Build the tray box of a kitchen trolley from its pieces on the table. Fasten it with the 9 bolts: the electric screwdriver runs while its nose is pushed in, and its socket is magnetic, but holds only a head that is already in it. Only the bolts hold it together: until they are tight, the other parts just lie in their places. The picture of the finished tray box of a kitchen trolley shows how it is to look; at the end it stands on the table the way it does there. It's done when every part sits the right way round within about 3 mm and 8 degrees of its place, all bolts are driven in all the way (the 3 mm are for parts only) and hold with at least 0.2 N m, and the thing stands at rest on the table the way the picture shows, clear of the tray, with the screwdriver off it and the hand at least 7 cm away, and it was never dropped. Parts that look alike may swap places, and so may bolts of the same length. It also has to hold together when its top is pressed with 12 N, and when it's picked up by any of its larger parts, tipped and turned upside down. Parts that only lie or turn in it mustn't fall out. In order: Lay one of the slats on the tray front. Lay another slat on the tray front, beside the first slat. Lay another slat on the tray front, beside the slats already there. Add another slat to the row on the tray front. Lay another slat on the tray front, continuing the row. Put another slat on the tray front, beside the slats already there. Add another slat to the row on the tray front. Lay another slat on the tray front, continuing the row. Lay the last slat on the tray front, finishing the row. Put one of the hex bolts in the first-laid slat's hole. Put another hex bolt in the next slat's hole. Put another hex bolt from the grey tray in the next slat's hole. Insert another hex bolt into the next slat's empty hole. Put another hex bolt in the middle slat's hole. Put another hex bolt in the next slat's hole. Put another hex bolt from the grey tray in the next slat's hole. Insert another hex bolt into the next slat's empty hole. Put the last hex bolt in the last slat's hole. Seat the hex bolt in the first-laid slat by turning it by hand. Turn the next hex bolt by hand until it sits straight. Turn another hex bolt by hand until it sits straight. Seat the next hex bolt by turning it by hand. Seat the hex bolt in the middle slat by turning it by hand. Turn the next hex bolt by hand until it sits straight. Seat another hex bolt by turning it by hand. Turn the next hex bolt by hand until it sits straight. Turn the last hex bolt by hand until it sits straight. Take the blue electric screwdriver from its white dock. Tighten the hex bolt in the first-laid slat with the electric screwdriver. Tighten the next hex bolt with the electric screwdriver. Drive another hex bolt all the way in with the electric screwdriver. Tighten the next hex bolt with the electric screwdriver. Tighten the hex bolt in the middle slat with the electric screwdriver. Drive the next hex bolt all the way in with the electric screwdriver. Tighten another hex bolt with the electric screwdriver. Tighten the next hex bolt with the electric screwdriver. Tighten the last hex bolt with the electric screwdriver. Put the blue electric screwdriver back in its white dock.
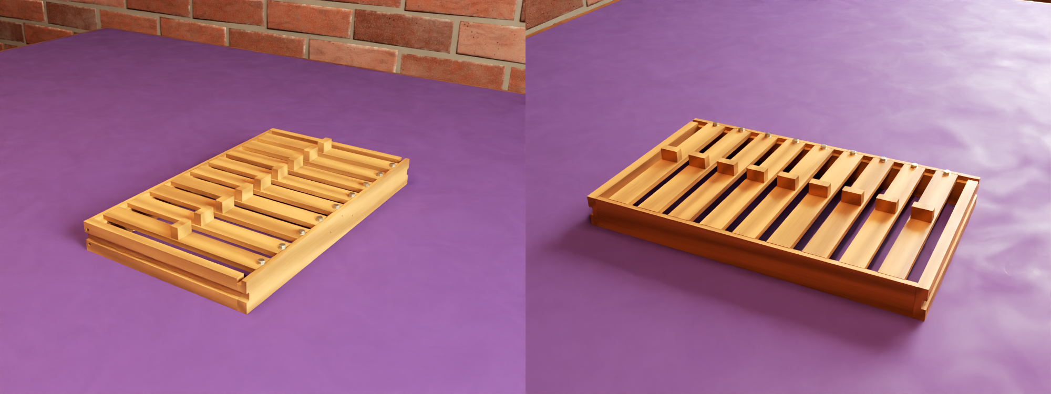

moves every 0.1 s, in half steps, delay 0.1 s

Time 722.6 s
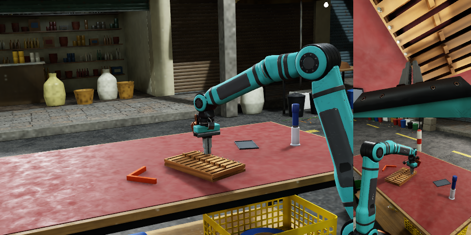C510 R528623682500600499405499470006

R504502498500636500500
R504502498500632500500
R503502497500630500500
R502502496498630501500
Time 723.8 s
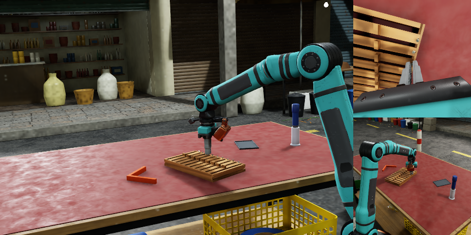C510 R529623681500600501544499590006

hold
hold
hold
hold
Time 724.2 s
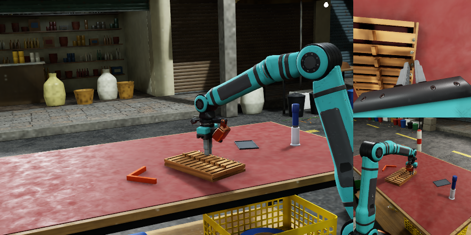C510 R529624681500600500556500583014

hold
hold
hold
hold
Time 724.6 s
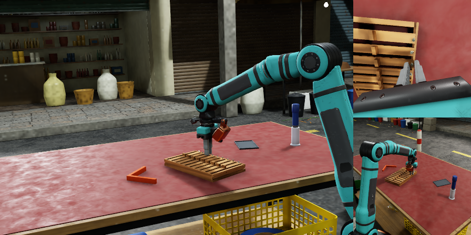C510 R529624681500600500556500583014

hold
hold
hold
hold
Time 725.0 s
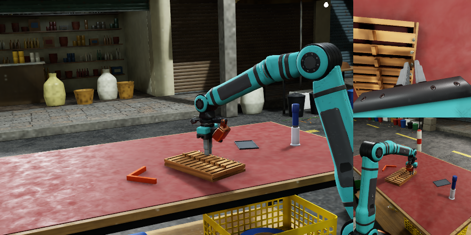C510 R529624681500600500556500583014

hold
hold
hold
hold
